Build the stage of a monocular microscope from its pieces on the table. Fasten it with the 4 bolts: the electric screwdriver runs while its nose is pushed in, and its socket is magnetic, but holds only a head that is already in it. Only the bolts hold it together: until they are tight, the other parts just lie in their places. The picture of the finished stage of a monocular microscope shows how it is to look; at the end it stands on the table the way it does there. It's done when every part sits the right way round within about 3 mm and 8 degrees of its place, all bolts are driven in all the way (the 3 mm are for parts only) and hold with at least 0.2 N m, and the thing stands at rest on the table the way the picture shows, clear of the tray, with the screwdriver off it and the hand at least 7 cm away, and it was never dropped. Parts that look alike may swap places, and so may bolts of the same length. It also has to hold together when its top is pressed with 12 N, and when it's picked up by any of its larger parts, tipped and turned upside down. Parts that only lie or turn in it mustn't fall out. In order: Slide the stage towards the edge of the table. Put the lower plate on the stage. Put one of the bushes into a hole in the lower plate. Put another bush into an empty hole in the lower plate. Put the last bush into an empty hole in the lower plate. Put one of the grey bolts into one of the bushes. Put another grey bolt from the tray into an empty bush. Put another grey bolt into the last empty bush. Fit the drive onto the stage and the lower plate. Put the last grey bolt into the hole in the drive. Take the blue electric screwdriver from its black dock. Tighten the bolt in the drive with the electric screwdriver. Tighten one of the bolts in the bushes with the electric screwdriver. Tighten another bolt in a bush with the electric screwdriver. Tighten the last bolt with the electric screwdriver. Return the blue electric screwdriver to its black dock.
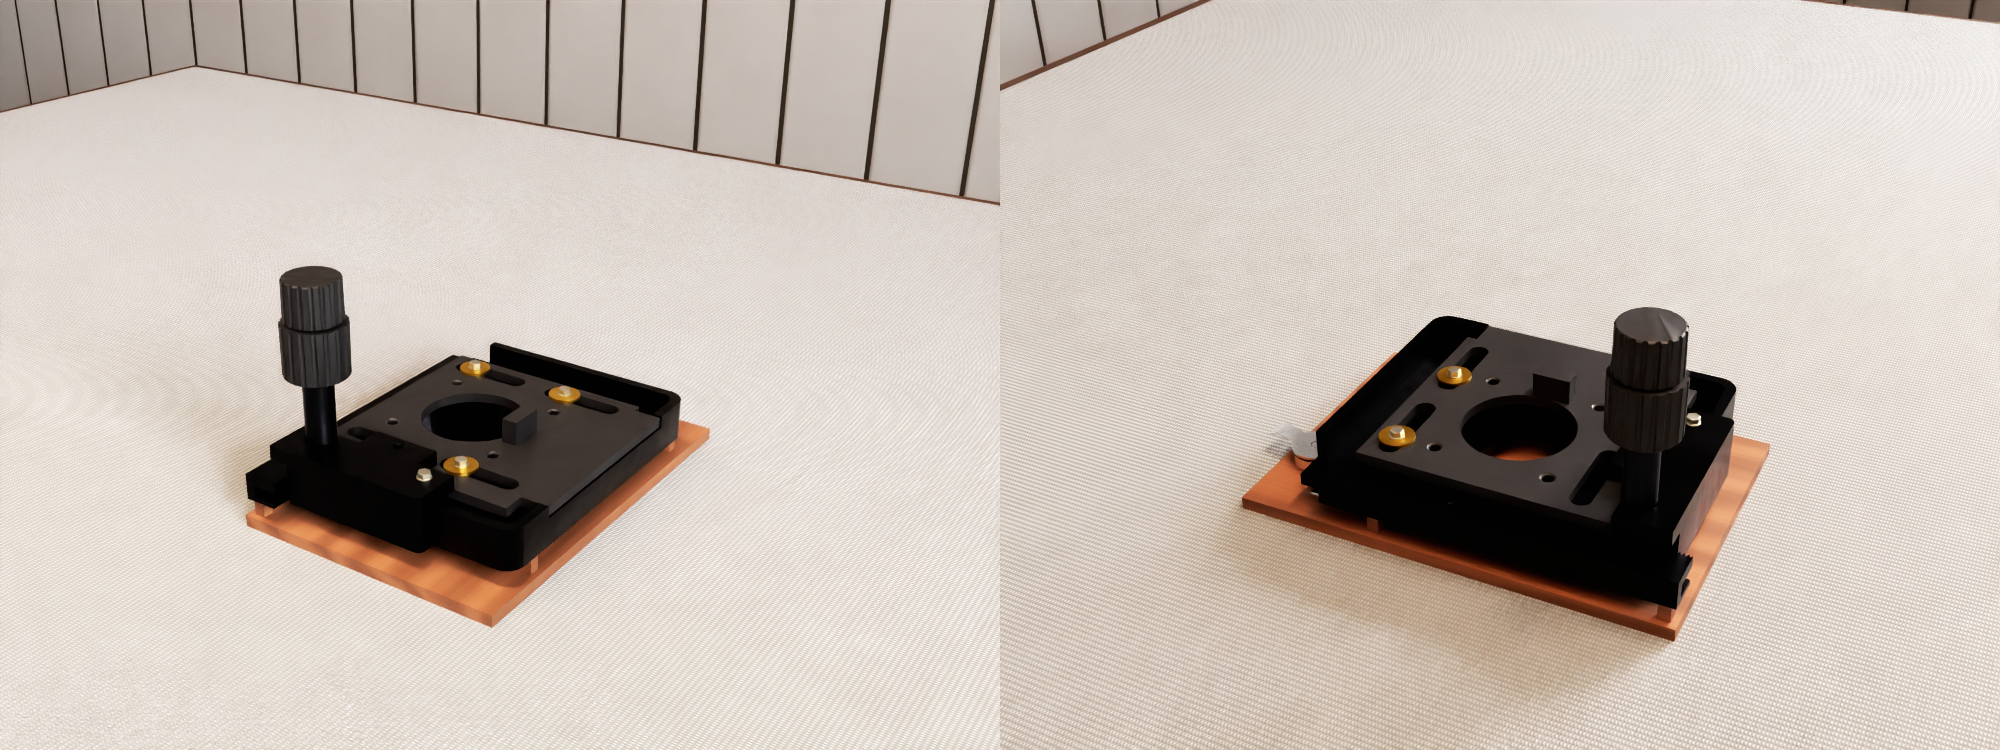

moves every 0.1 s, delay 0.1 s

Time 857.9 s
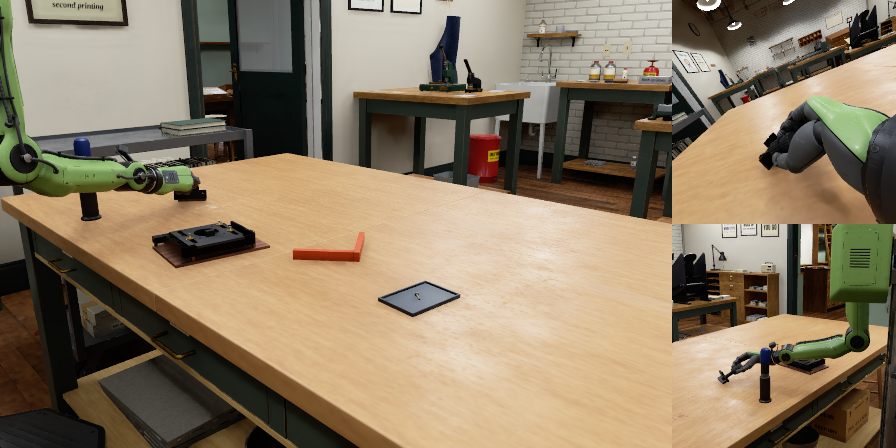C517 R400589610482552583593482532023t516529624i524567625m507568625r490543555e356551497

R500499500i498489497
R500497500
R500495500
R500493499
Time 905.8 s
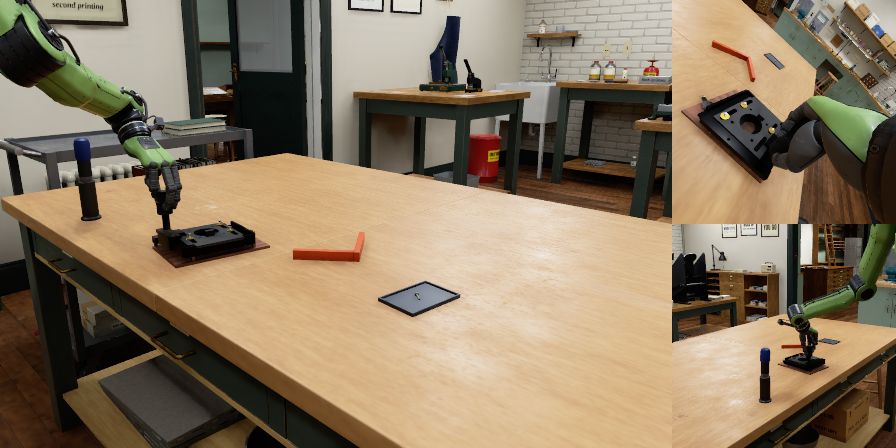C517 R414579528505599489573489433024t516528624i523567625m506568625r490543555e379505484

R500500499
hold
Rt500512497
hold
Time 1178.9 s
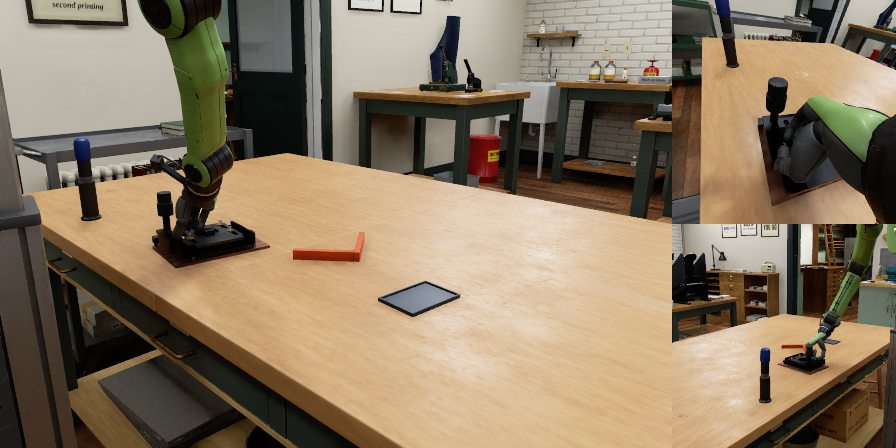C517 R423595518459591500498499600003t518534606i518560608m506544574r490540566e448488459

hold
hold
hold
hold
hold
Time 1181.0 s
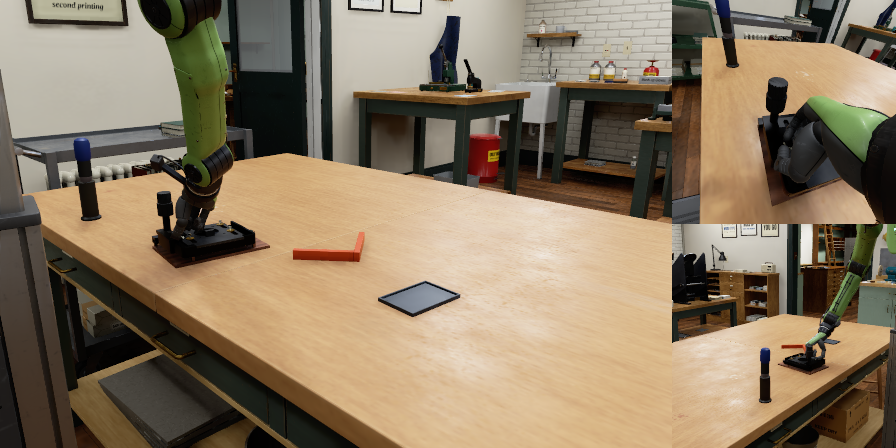C517 R423595518459591500498499600003t518534606i518560608m506544574r490540566e448488459

hold
hold
hold
hold
hold
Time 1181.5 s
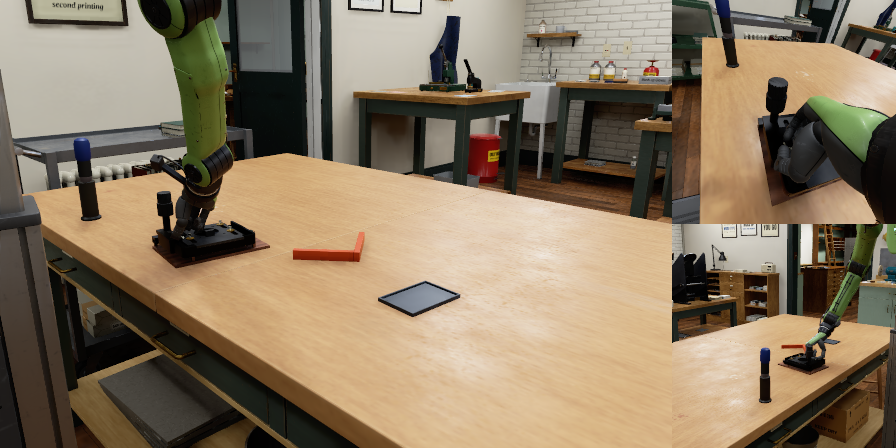C517 R423595518459591500498499600003t518534606i518560608m506544574r490540566e448488459

hold
hold
hold
hold
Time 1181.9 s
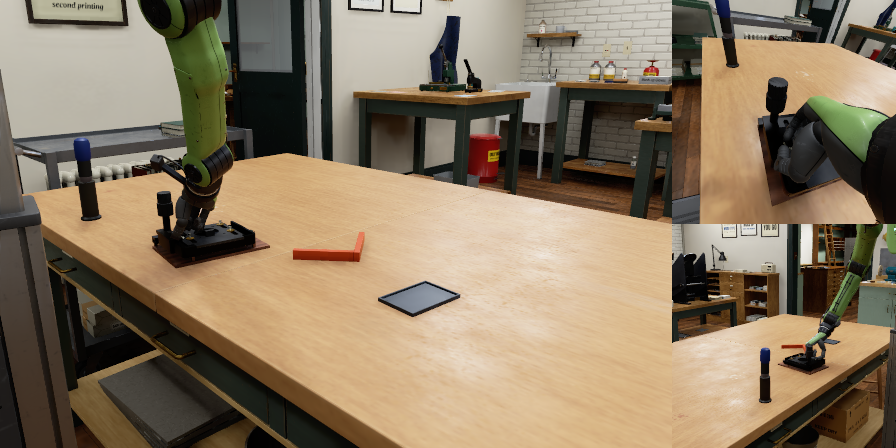C517 R423595518459591500498499600003t518534606i518560608m506544574r490540566e448488459

R500501500
hold
hold
hold
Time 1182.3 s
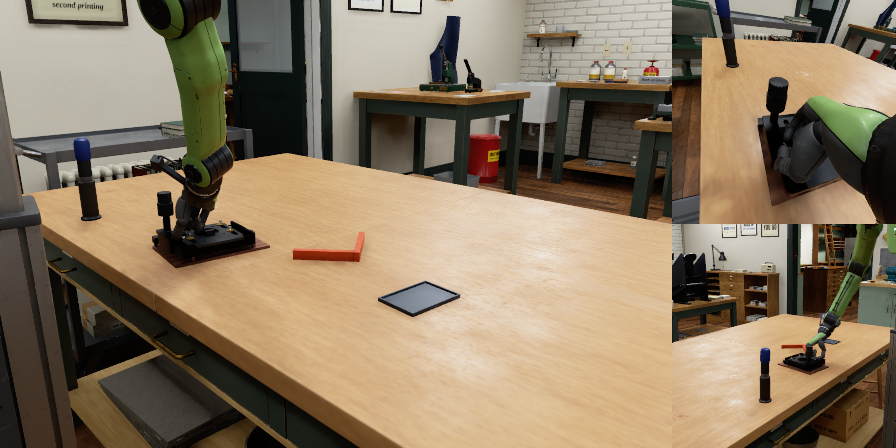C517 R423595518459591500498499600002t518534606i518560608m506544574r490540566e448488459

Rt500500501
hold
hold
hold
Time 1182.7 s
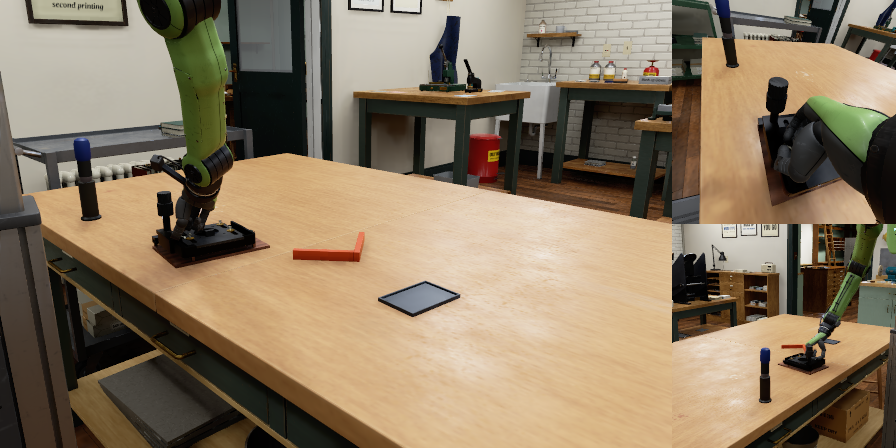C517 R423595518459591500498499600002t518534606i518560608m506544574r490540566e448488459

hold
hold
hold
Rt499500501
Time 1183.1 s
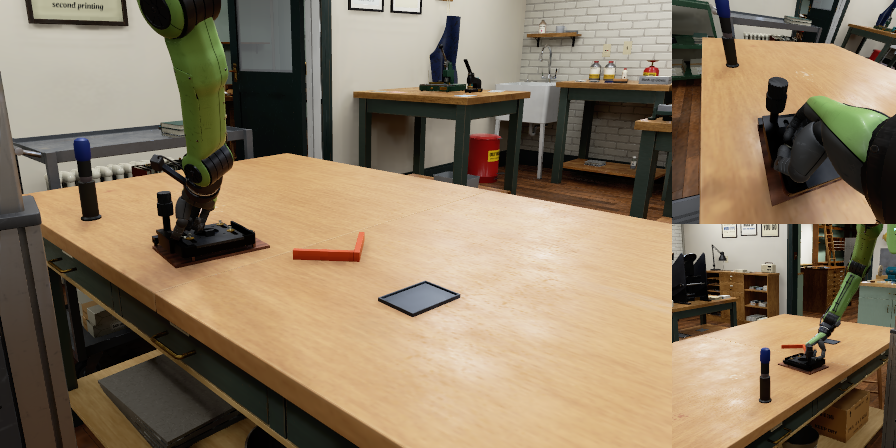C517 R423595518459591500498499600002t518534606i518560608m506544574r490540566e448488459

hold
hold
hold
hold
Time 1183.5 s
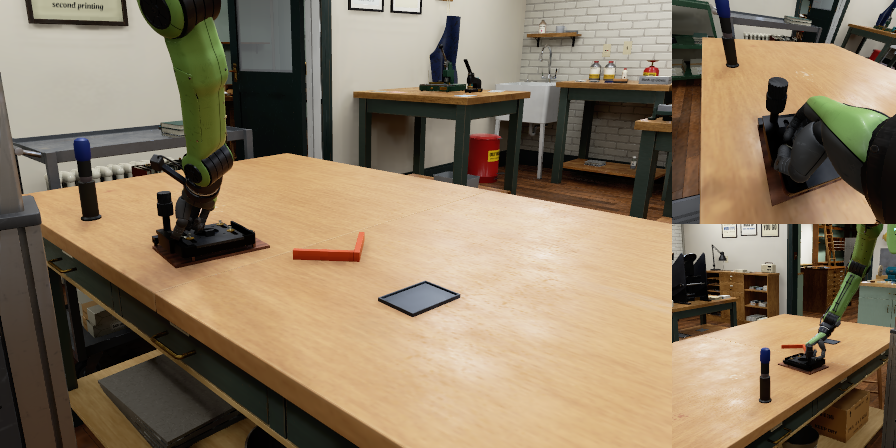C517 R423595518459591500498499600002t518535606i518560608m506544574r490540566e448488459

hold
hold
hold
Rt499499501
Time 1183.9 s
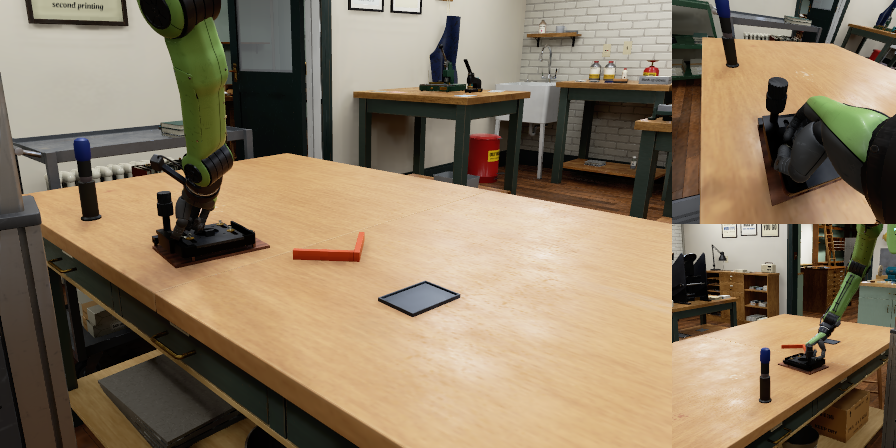C517 R423595518459591500498499600002t518535606i518560608m506544574r490540566e448488459

hold
hold
hold
hold
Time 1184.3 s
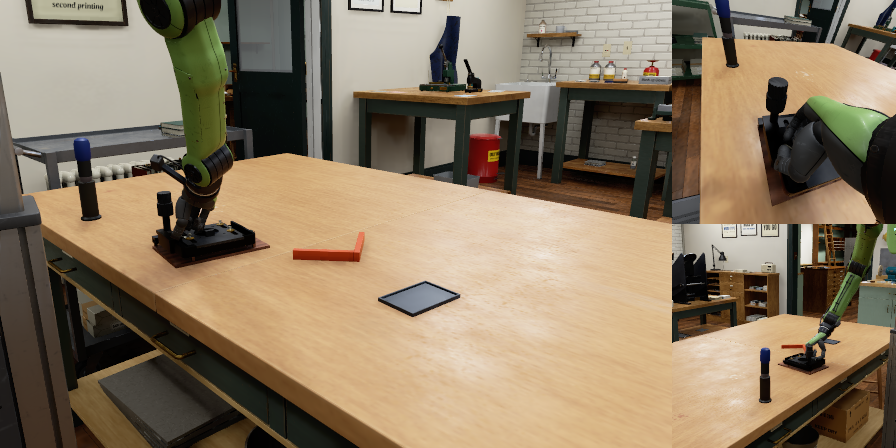C517 R423595518459591500498499600002t518535606i518560608m506544574r490540566e448488459

hold
hold
hold
hold
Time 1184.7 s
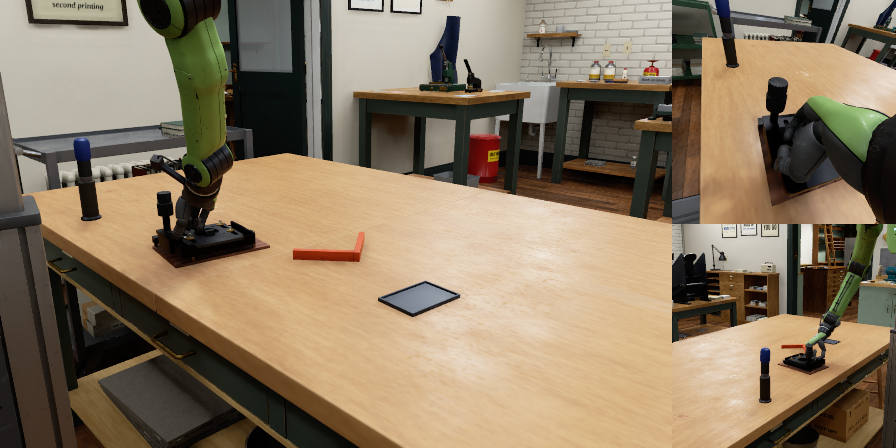C517 R423595518459591500498499600002t518535606i518560608m506544574r490540566e448488459

hold
hold
hold
hold
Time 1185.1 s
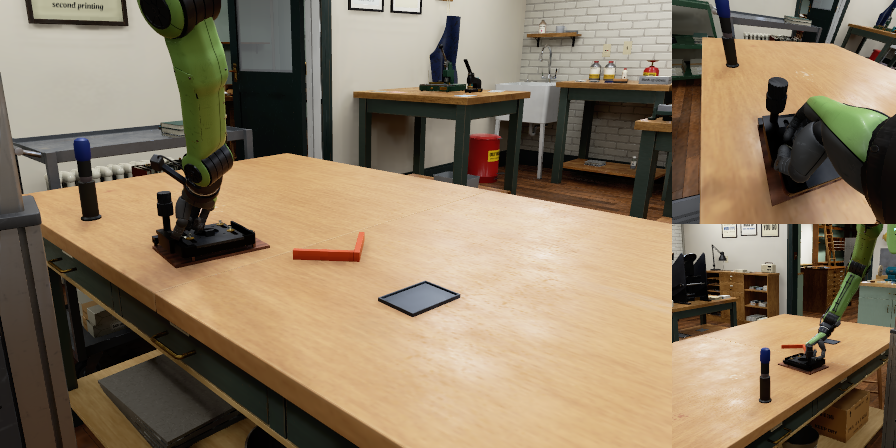C517 R423595518459591500498499600002t518535606i518560608m506544574r490540566e448488459

hold
hold
hold
Rt499498501
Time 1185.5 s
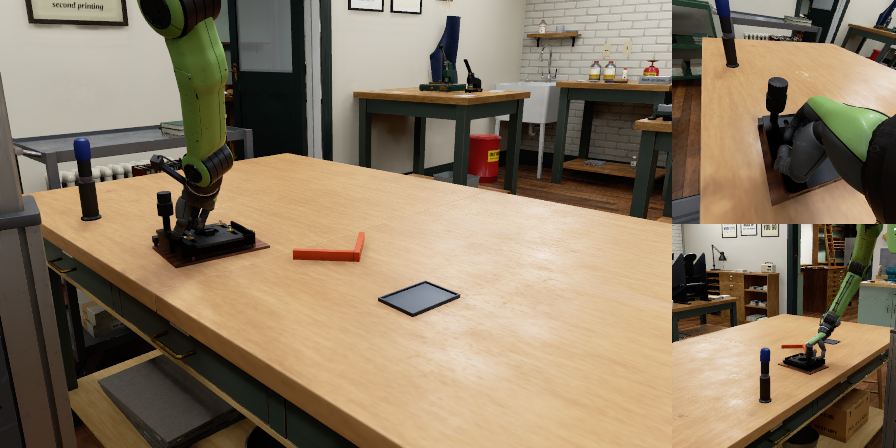C517 R423595518459591500498499600002t518535606i518560608m506544574r490540566e448488459

hold
hold
hold
R501501500t499499501
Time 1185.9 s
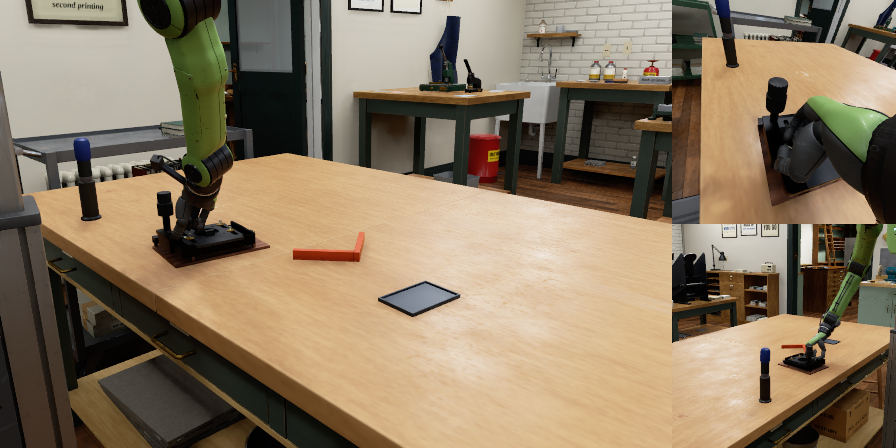C517 R423595518459591500498499600002t518534606i518560608m506544574r490540566e448488459

hold
R500500500
R499498500
R500497500t499499500
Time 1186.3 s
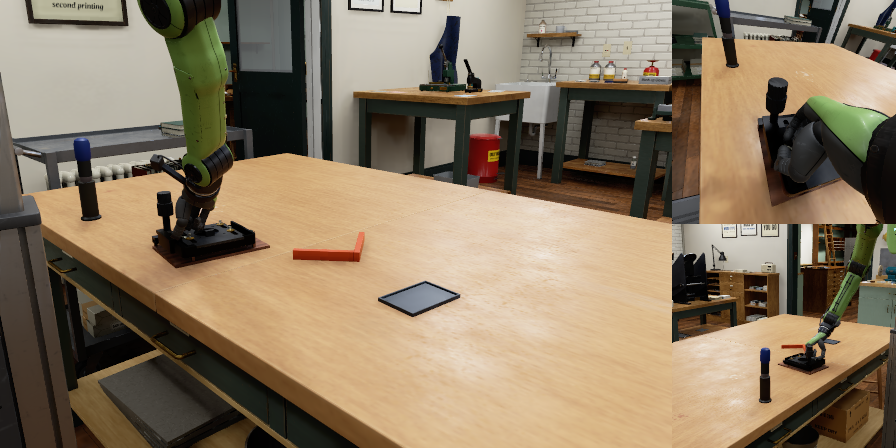C517 R423594518459591500498499600003t517534607i518560608m506544574r490540566e448488459

R500496500500499500500t500500499
R500496499500499500500
R502494499500498500500t501501500
R505492500500498500500
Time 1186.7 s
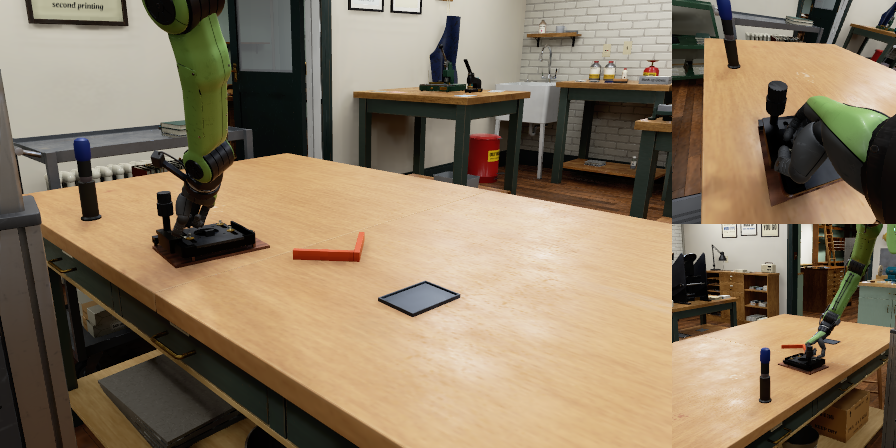C517 R423592517459591499496499600003t517534606i518560608m506544574r490540566e450486459

R506492500500498500500
R507492500500497500500
R506493500
hold
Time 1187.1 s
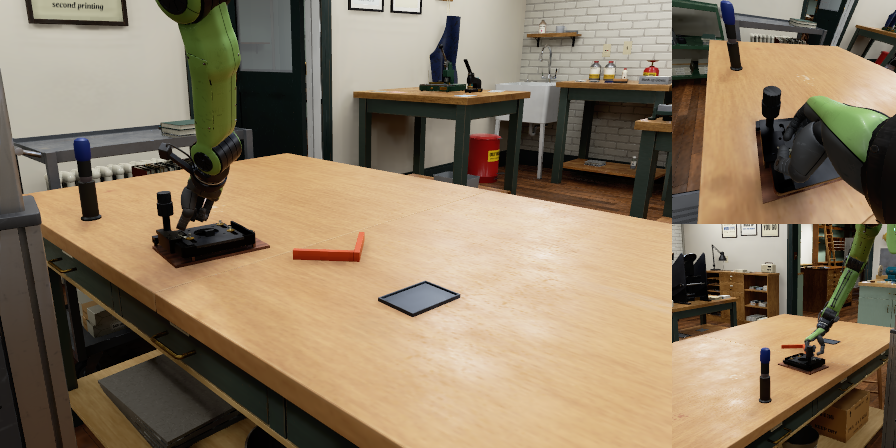C517 R426589518459591497492500600002t518534606i518560608m506544574r490540566e453482461

hold
R500500499500500500500
hold
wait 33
R500498500
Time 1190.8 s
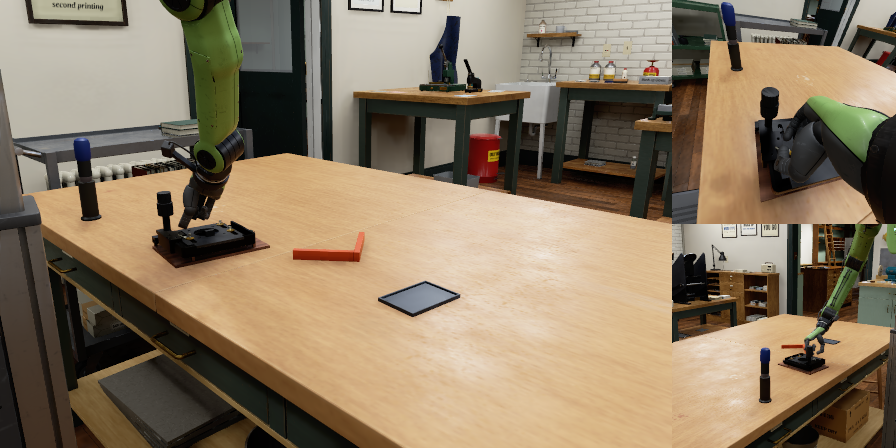C517 R426589517459591497492500600002t518534606i518560608m506544574r490540566e453482461

R500495500500498500500
R500491500500497500500
R500485501500495501500
R500481501499493501500
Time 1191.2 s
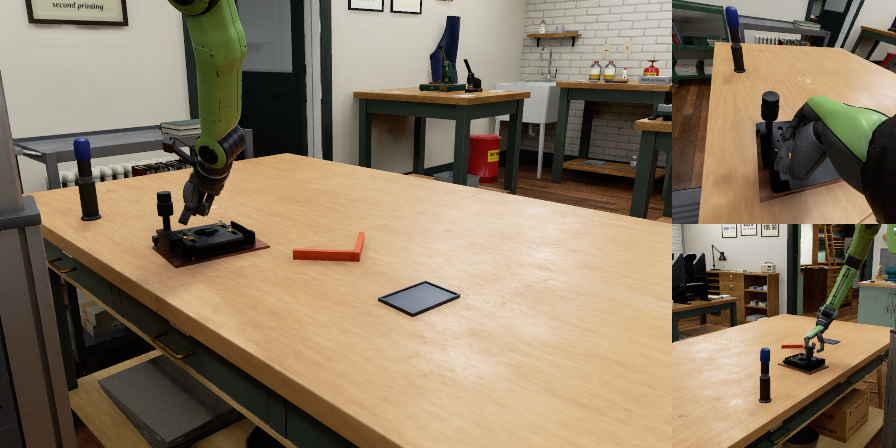C517 R426585517459591495488500599002t518534606i518560608m506544574r490540566e456479462

R499480501499491500500
R499480501499490500500
R500480501499490501500
R500481501499490501500
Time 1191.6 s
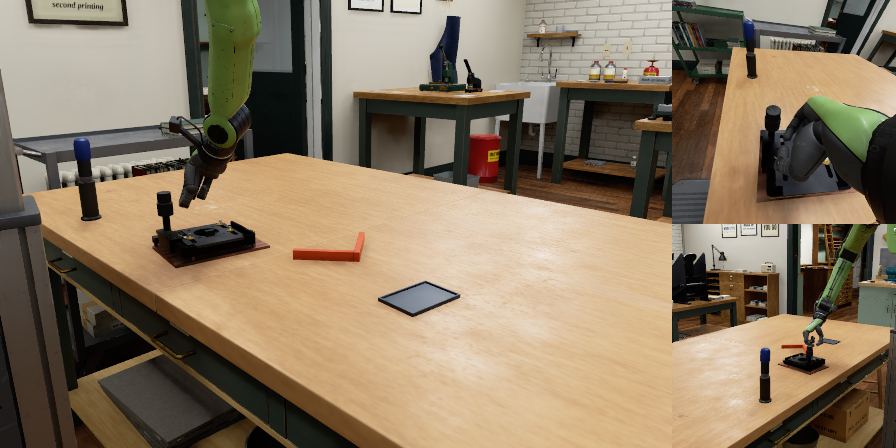C517 R426577518460591488475501597002t518534606i518560608m506544574r490540566e462470468

R500484501499491501500
R499487501499493501500
R499491500500495501500
R499495500500497501500
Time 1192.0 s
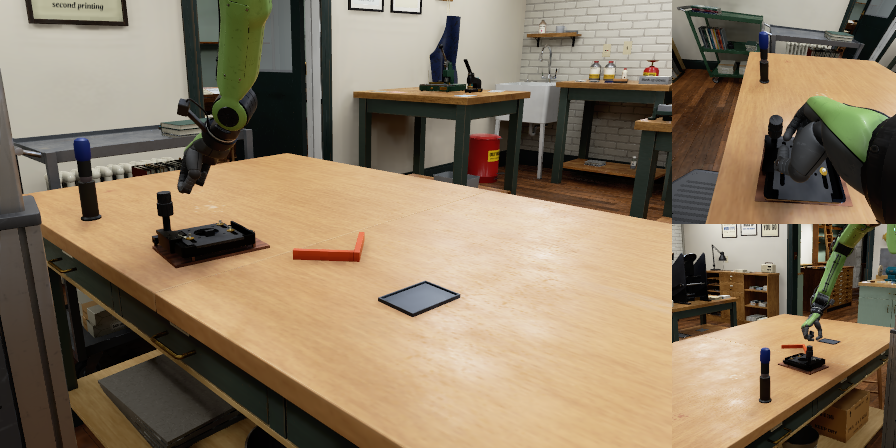C517 R426571518460590483464502593002t518534606i518560608m506544574r490540566e465464474

hold
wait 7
Rt500501499i500499502
Rt500504495i499496508
Rt502508485i499492514
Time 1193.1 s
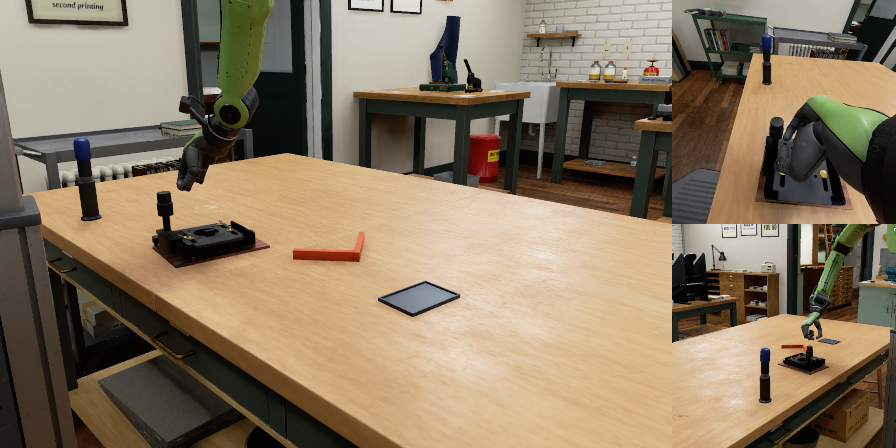C517 R426571518460590482463502593001t518536605i518559611m506544574r490540566e465463474

Rt502508482i499490513
Rt503506481
Rt502503489i501494502
Rt501501493
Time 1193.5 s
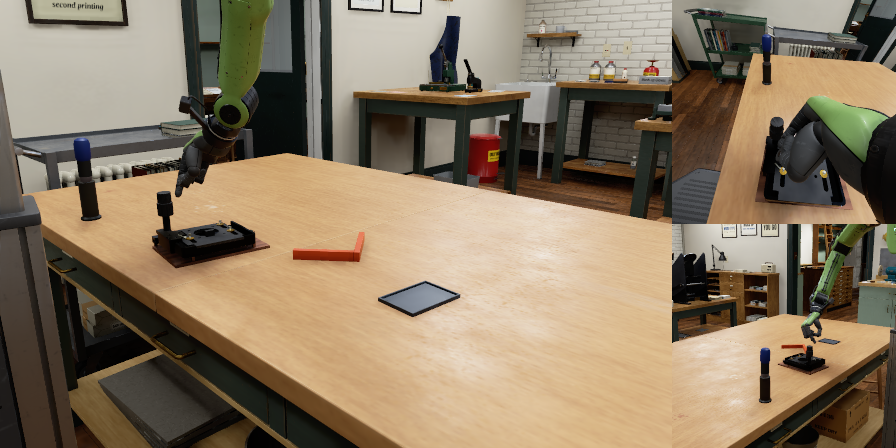C517 R426571518460590482463502593000t521544584i517550625m506544574r490540566e465463474

Ri500498500
Rt500500498
hold
hold
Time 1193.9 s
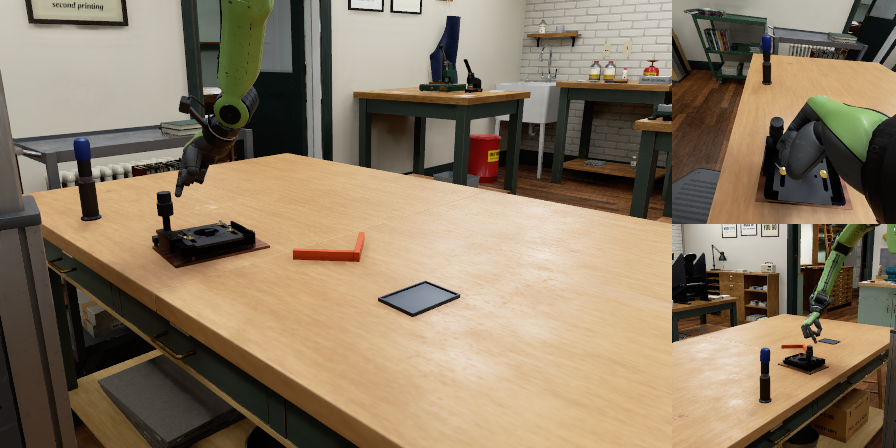C517 R426571518460590482463502593000t521544581i517547624m506544574r490540566e465463474

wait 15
R500500499500499500500
R503502497502498499500
R507506495505497498500
R509512494510495497500
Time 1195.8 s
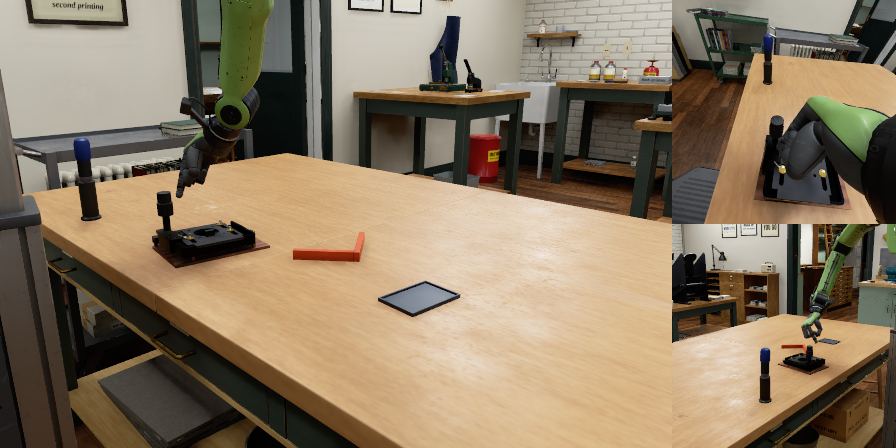C517 R428573517462591485460498592000t521544581i517547624m506544574r490540566e465464473

R509516495513493495500
R505518497515493495500
R500518500516494495500
R495519502516495495500
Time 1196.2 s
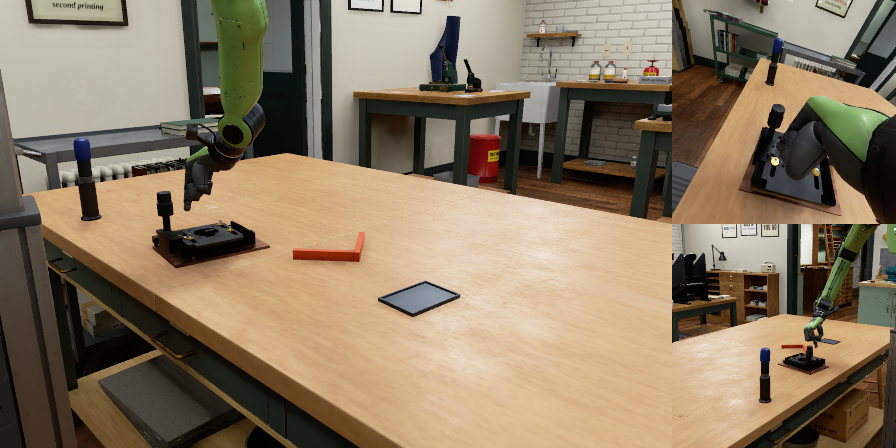C517 R430579516468595501452483586000t521544581i517547624m506544574r490540566e460474465

R492519503515495495500
R493516502511498496500
R496513500506500497500
R498509500502502498500
